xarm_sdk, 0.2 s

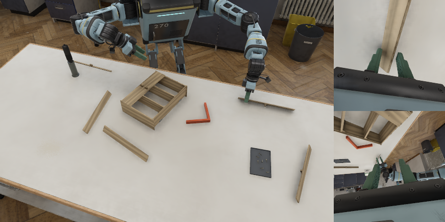R 523 -218 303, 0 71 -71, -100 0 1, 44. L 692 334 28, 21 -13 -97, 84 -49 25, 34. Base. Camera 1619 -296 1107, -65 11 -75, 19 98 -2
right.set_servo_cartesian([523.1, -218.2, 302.8, 179.5, 45.0, -90.3])
right.set_gripper_position(340)
left.set_servo_cartesian([692.1, 334.2, 27.8, 165.6, 0.1, 59.9])
left.set_gripper_position(264)
base.move(0.0, 0.0, 0.0)

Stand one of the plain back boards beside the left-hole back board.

right.set_servo_cartesian([523.1, -218.2, 303.2, 179.6, 45.1, -90.3])
left.set_servo_cartesian([692.6, 333.5, 26.3, 165.6, 0.0, 59.9])
base.move(-0.1, 0.0, 0.0)
